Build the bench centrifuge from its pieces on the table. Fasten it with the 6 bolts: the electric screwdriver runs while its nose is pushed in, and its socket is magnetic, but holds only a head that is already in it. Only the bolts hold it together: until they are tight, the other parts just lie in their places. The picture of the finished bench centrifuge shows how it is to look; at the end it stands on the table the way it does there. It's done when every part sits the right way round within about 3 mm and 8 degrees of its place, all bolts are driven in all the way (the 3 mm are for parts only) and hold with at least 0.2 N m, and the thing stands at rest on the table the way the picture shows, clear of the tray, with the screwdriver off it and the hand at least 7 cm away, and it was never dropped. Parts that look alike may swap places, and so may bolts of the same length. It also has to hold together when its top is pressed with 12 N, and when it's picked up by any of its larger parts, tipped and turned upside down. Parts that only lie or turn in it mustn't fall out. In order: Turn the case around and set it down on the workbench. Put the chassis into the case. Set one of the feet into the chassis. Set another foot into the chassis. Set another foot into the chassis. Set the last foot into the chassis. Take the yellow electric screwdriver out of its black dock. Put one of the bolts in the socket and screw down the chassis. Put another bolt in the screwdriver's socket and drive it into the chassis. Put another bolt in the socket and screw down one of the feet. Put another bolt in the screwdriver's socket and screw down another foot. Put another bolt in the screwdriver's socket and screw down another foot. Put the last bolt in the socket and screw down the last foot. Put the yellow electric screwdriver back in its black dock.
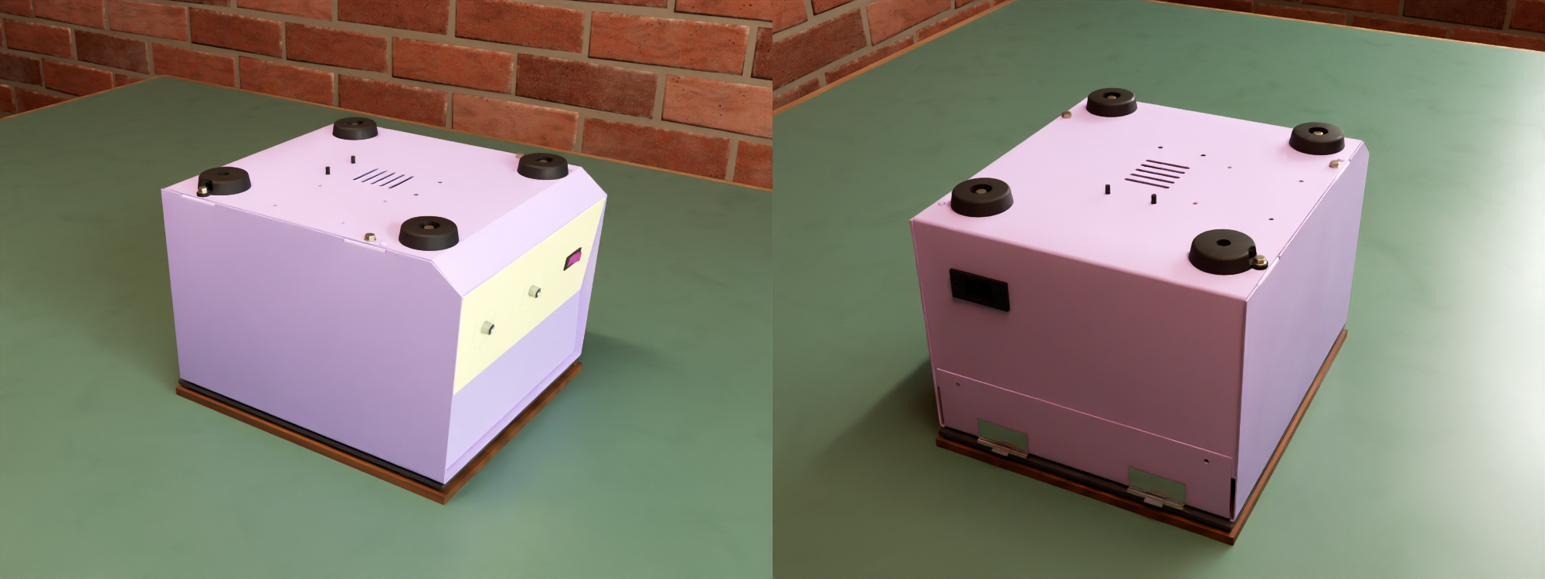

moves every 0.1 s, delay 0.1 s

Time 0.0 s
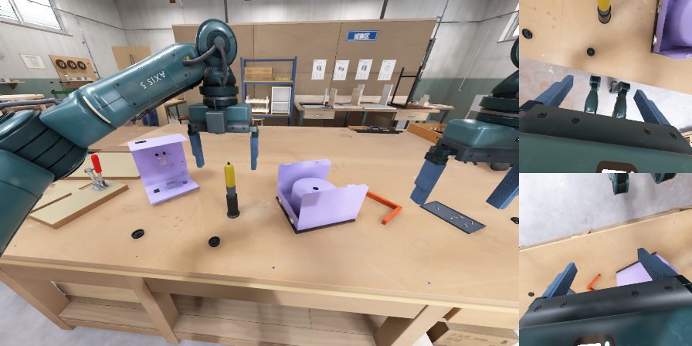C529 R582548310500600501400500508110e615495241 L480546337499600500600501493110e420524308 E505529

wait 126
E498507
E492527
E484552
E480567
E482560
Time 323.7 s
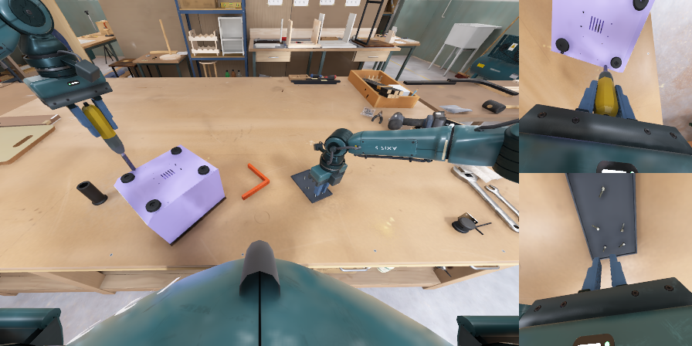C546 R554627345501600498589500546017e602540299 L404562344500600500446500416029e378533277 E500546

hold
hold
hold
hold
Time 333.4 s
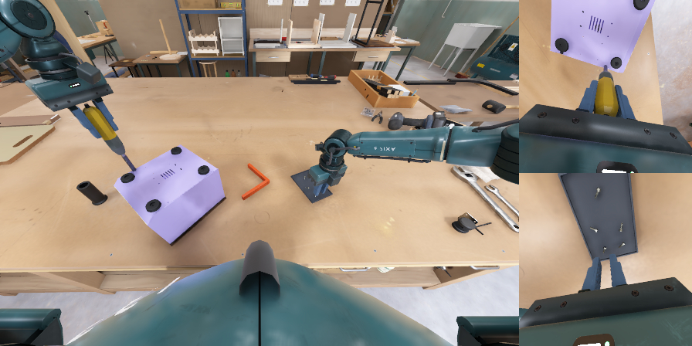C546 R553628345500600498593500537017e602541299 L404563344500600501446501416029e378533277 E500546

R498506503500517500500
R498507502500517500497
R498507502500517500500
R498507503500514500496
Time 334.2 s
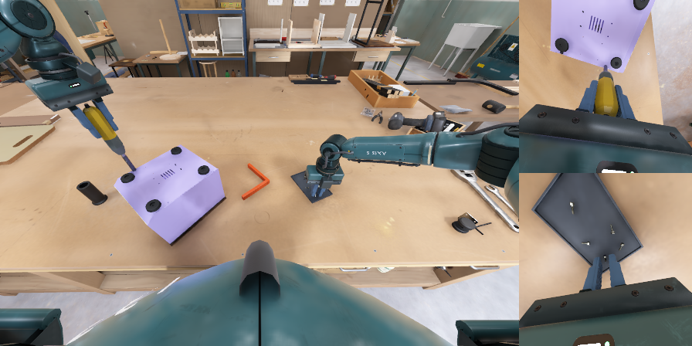C546 R552633347500600498600500499014e599544301 L404563344500600501446500416029e378533277 E500546

R500505500
R500503500
R500502500
R500501500500500500497
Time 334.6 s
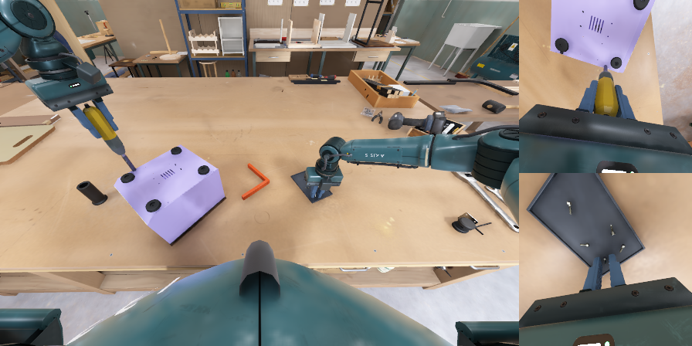C546 R552635347500600499600500499014e599545301 L404563344500600501446500416029e378533277 E500546

hold
R500501500500500500497
hold
R500501501500500500497
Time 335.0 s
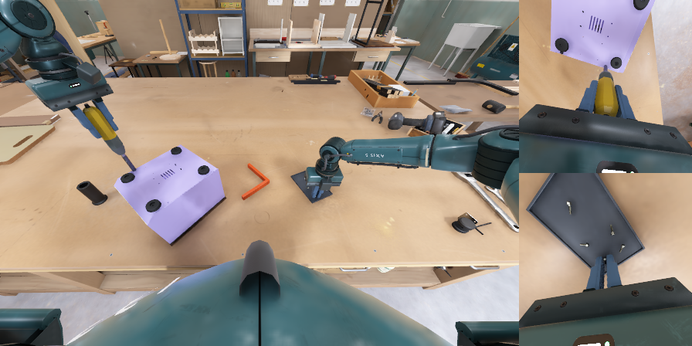C546 R552635347500600499600500499007e599545301 L404563344500600501446501416029e378533277 E500546

hold
hold
R499501500500500500507
hold
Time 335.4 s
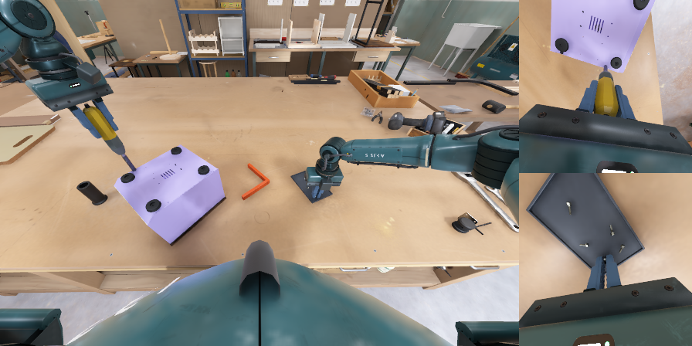C546 R552635347500600499600500499006e599545301 L404563344500600501446501416029e378533277 E500546

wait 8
R500500501500500500490
R500498501
R500497503
R499497507
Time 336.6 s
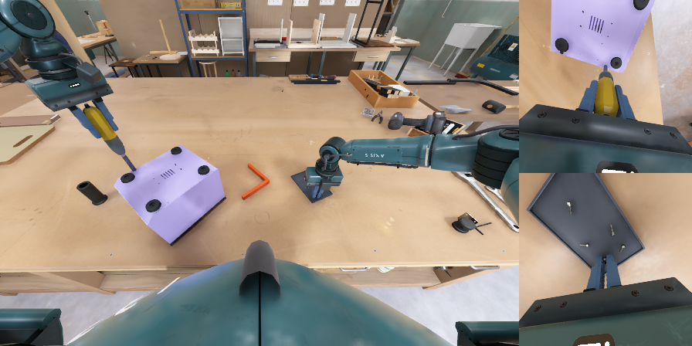C546 R552635347500600499600500499006e599545301 L404563344500600501446500416029e378533277 E500546

R498499511
R499501509
R500502506500500500515
R500502503500500500509
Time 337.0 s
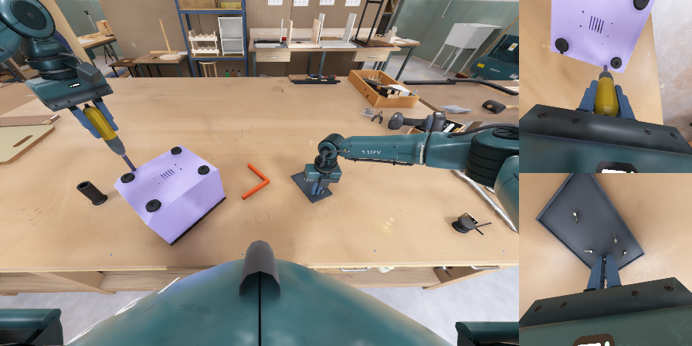C546 R551634350500600499600500499006e597546302 L404563344500600501446500416029e378533277 E500546

R499501501
hold
hold
hold
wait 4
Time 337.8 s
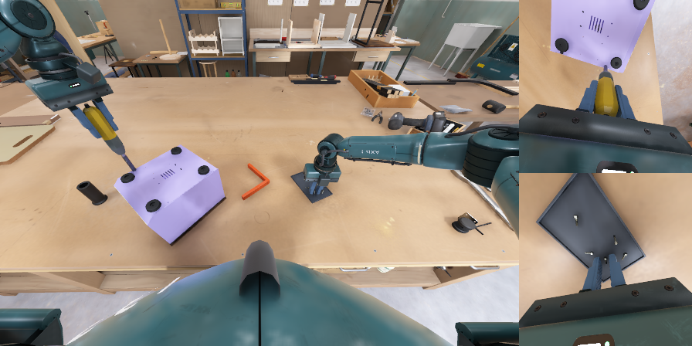C546 R551634351500600499600500499015e597546302 L404563344500600501446500416029e378533277 E500546

R500498500
R500492500
R500485497500500500505e503488499
R500481493
R500484492
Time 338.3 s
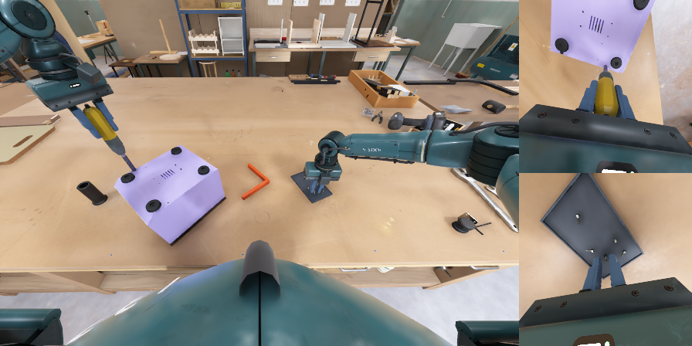C546 R551632350500600499600500499015e597544302 L404564344500600500446500416029e378533277 E500546

R500493495499500500497
hold
hold
hold
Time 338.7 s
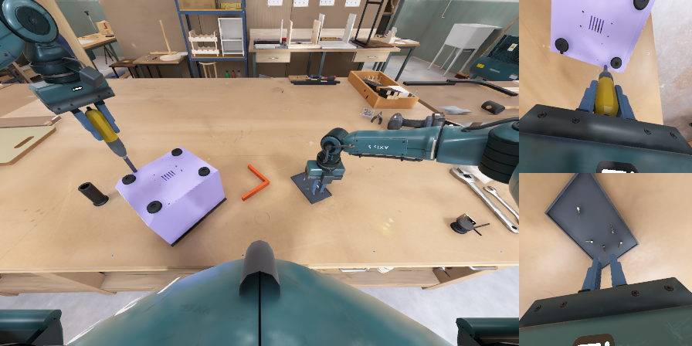C546 R551628348500600498600500499017e599542301 L404565344500600500446500416029e378534277 E500546

R500500500
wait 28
R500501501500500500497
R500505501500502500500
R500509501500505500497
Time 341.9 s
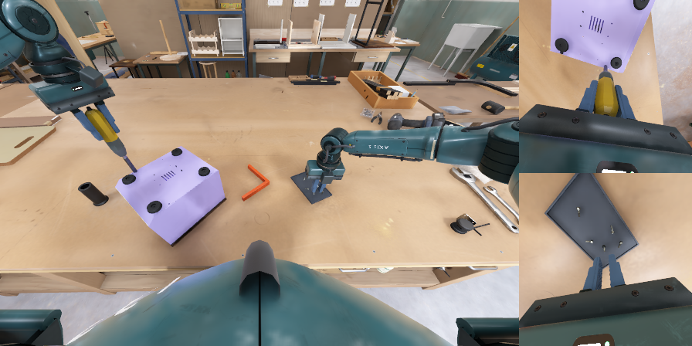C546 R551629348500600498600500498014e599543301 L404565344500600501446500416029e378534277 E500546

R500513502500507500500
R499515502500507500500
R499513500500505500500
R499509500
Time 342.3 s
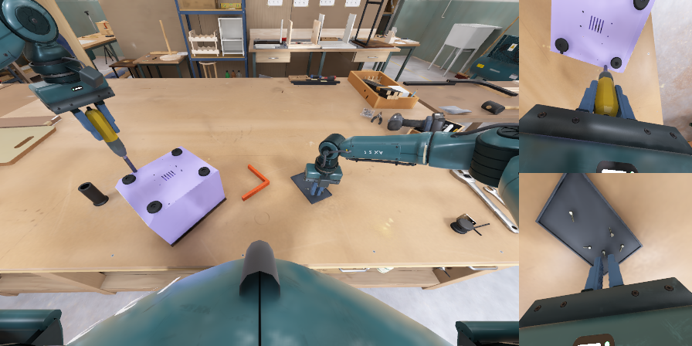C546 R551634349499600498599500490011e598545301 L404565344500600500446500416029e378534277 E500546

R500506500
R500505500
R500503500
hold
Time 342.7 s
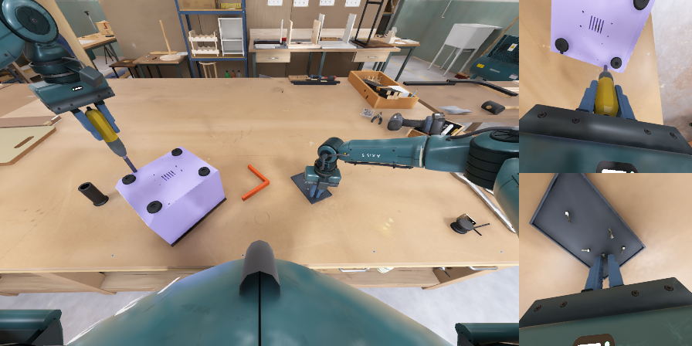C546 R551636349499600498599501488011e597547302 L404565344500600501446500416029e378534277 E500546

hold
R500501500500500500489
hold
hold
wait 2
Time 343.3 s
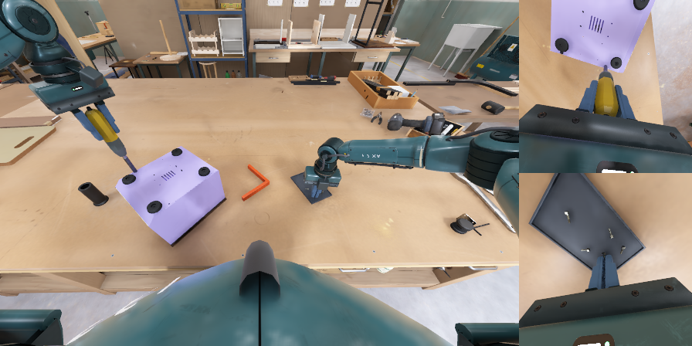C546 R551636349499600499599500488002e597547302 L404565344500600501446500416029e378534277 E500546

hold
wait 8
R499499501
R499493500 L500502500
R498485500500498502500 L500498500
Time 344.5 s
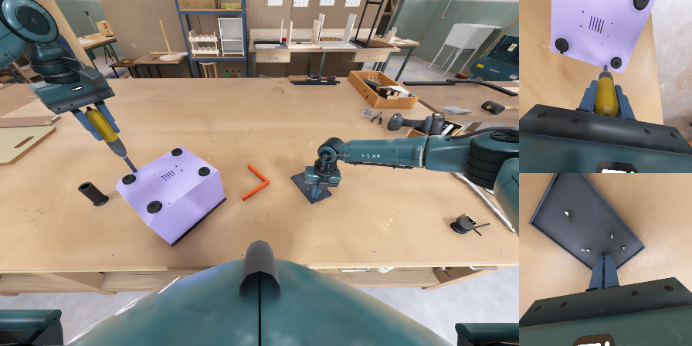C546 R551636349499600498599500488002e597547302 L404565344500600501446500416029e378534277 E500546

R495480499500492507500 L500491500
R491478497500487512500 L501483500e502489502
R489478496501483517500 L502473499e504482502
R487480494502480520500 L507474498500496501500e504480501
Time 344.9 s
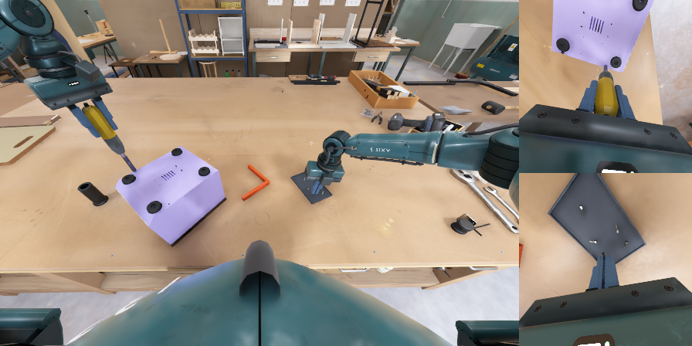C546 R549629348490600498600510499002e602544299 L404562343501600500446500416029e379532277 E500546

R485482493503480521500 L518483495500489501500e504482500
R482481493505481522500 L530490493500482500500e504483501
R480483491506482522500 L537495490500478500500
R478483491508483523500 L541495489500477500500
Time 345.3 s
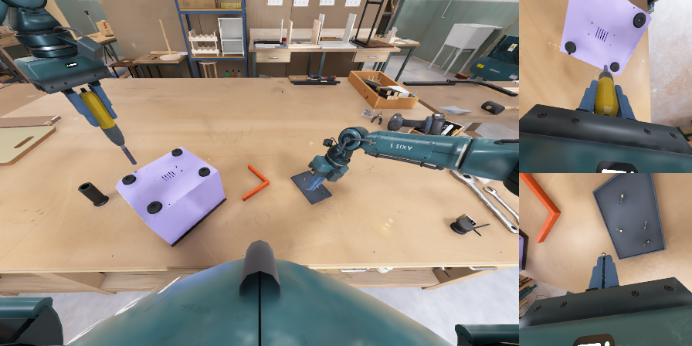C546 R543621345462592495588538528002e609547293 L411554342500600500459500409029e380525278 E500546

R475484491509484523500 L541497488500476500500e508493507
R474484491511486523500 L540497488500476499500
R473483490513488523500 L541497488500475499500
R472483488515490523500 L542497489500475500500
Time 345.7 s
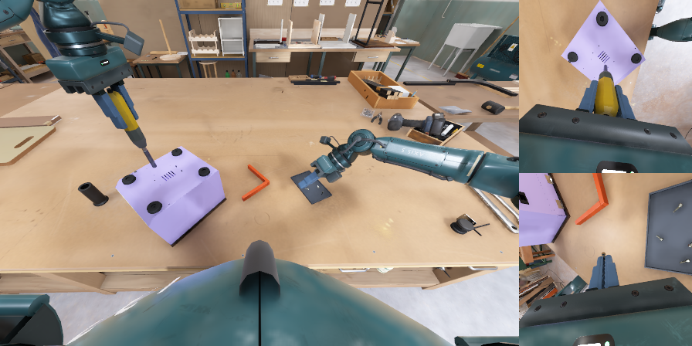C546 R533613341434575494562558552002e613553287 L428553337500600500493500400029e384521281 E500546

R471483488516492523500 L542498489500476500500
R470484488518495522500 L541498488500476500500e516488512
R467484488520498521500 L542498489500476500500
R466484488521502519500 L542497489500475500500
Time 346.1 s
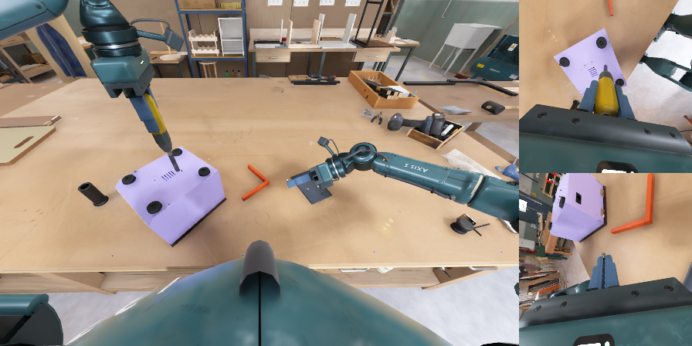C546 R520606336414550500534560573002e616562281 L446552332499600501529501404029e390518287 E500546

R465484488522506516500 L541497489500475499500
R462484486524509513500 L541497489500476499500e524486511
R461485484524512508500 L540497489500477500500
R461486484521513504500 L537497490500479500500
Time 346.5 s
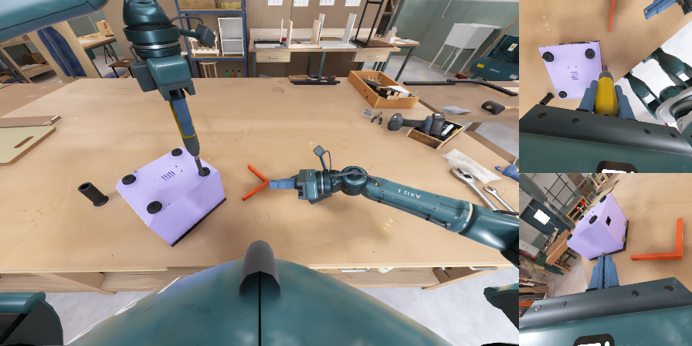C546 R505600331405525519528540587002e615573275 L463551328500600500560501420029e400512293 E500546

R469488488516512500500e490479527 L527498493500487499500
R476492491512510497500 L517499495500494499500
R480496493510510494500 L513500496500496500500
R480496492509509493500e478484530 L513500496500497500500
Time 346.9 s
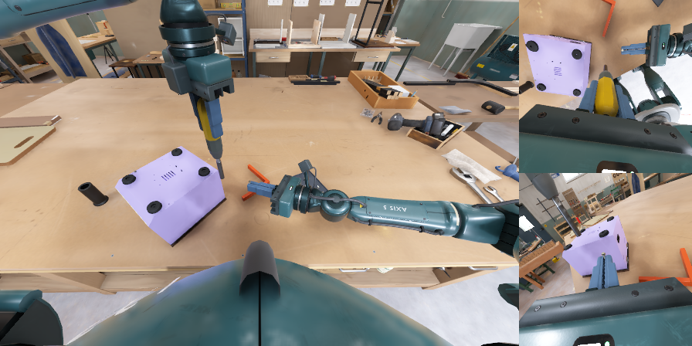C546 R491595326410516540542518589002e611568284 L475550324500600500576501435029e408508296 E500546

R479496491509509491500 L513499496
R482497492507507491500 L511499497
R491498496503504495500
hold
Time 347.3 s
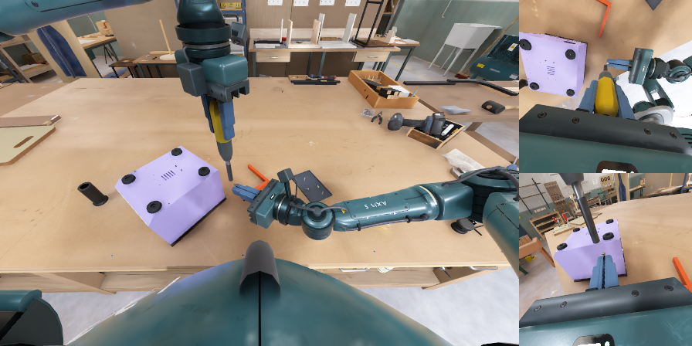C546 R482593322418520553554501584002e600562296 L481550323499600500578501437029e412507298 E500546

R500500500500500500500
hold
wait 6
L500500499
L501501499
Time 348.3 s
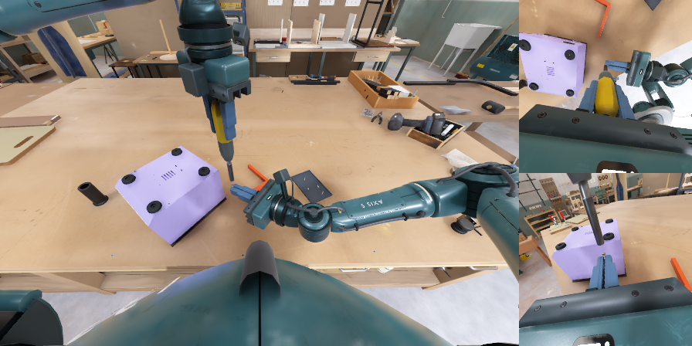C546 R482593322418521554555500584002e599561297 L481550323500600500577501437029e412507298 E500546

L501503500
L501505500
L500505500
L500504500
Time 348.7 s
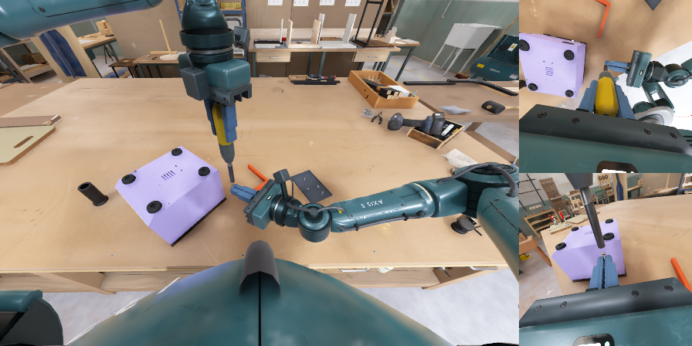C546 R482593322418521554555500584002e599561297 L481552322499600500577501437029e412508298 E500546

L500504500
L500504500
L500503500
hold
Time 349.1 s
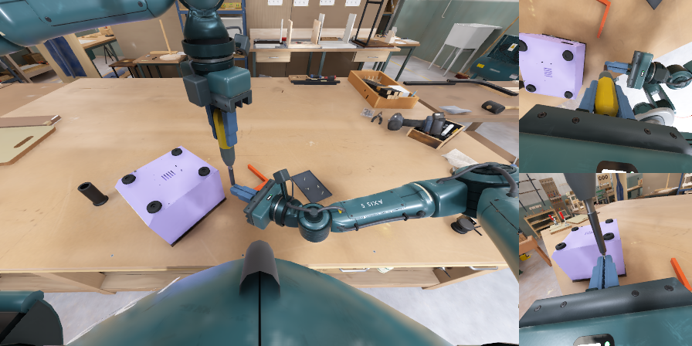C546 R482593322418521554555500584002e599561297 L481554323500600500577501437029e412509298 E500546

L500501500
L500501499
L500501499
L500499500
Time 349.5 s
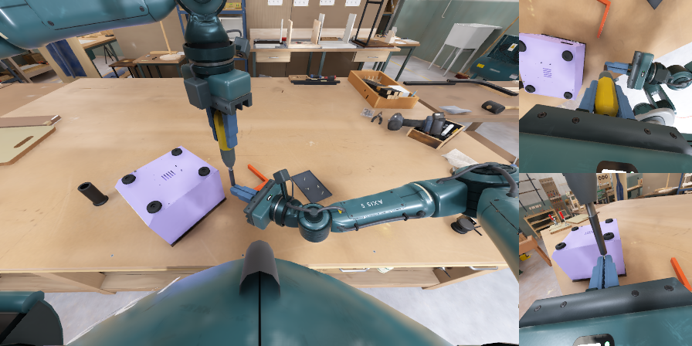C546 R482593322418521554555500584002e599561297 L481555323500600500577501437029e411509299 E500546

R500499500
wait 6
L500500500
L500501500
L499501499
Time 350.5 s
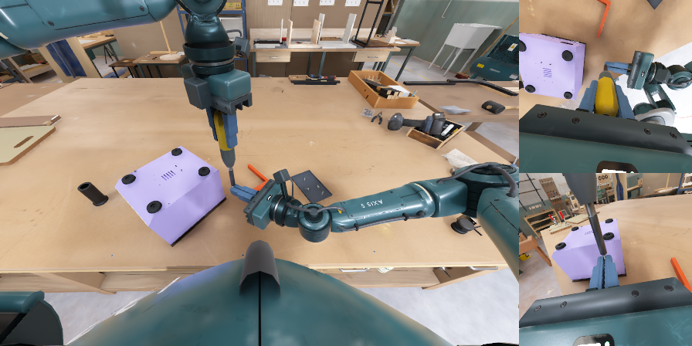C546 R482593322418521554555500584002e599561297 L481555323500600500577500437029e412509299 E500546

L499500498500499500500
L500500497
L502501498
L504501501
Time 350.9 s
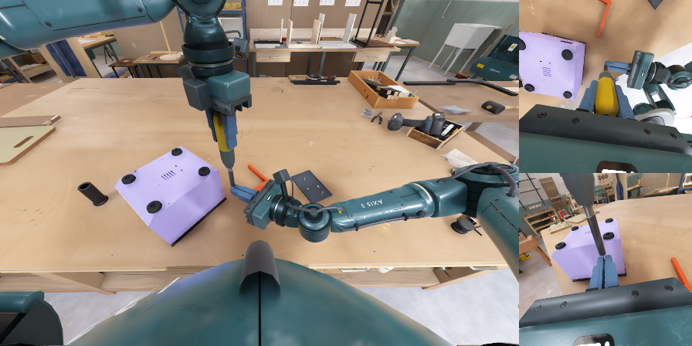C546 R482594322418521554555500584002e599561297 L481555322500600501578501437029e411509298 E500546

L502501503
R500499500 L499500504
L497500502
L496501500
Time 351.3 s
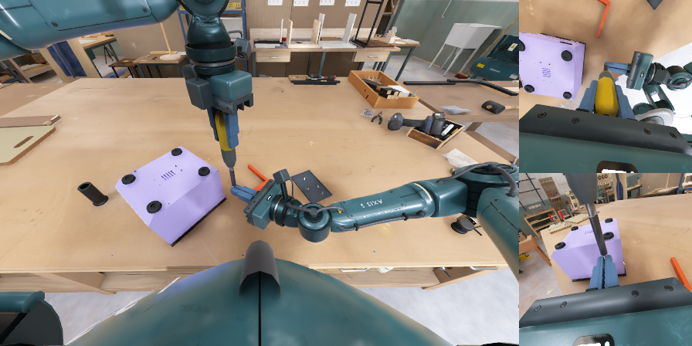C546 R482594322418521554555500584002e599561297 L482555323500600500578500437029e412509299 E500546

L498501497
L501501496
hold
L502501500
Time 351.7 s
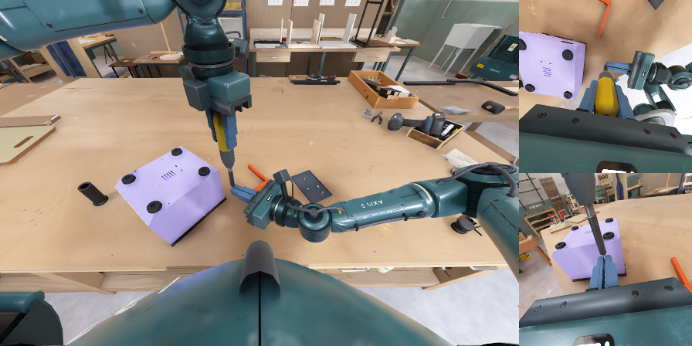C546 R482594322418521554555500584002e599561297 L481555322499600501578501438029e411509299 E500546

L501501502
hold
hold
hold
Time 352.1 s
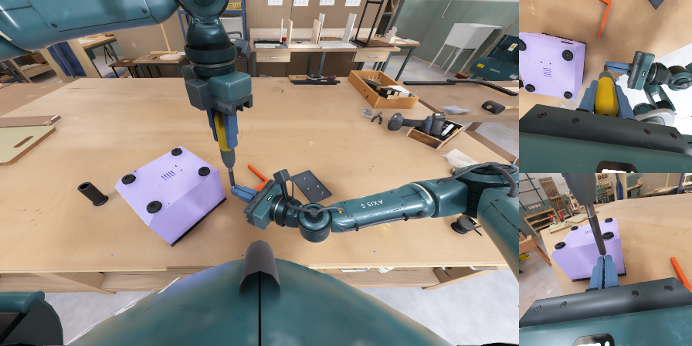C546 R482594322418521554555500583002e599561297 L481555323499600500578501437029e412509299 E500546

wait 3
L500499499500504499500
L501499499500521499500
L501500500500539499500
L501501500499547499500e500509504
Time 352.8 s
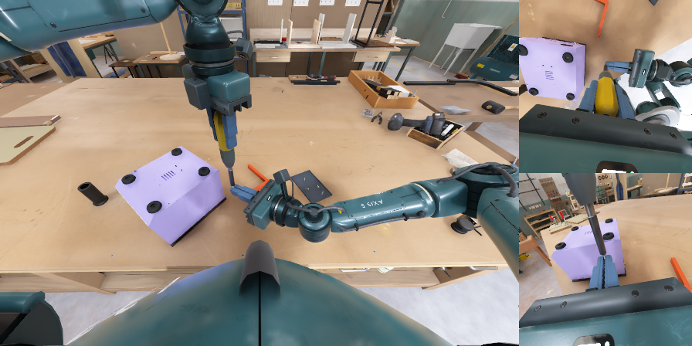C546 R482593322418521554555500584002e599561297 L481555323499600501569501428029e412510299 E500546

L501500500499549499500
L501500499500550499500
L501500499500550499500
L501499499499550499500e499508503
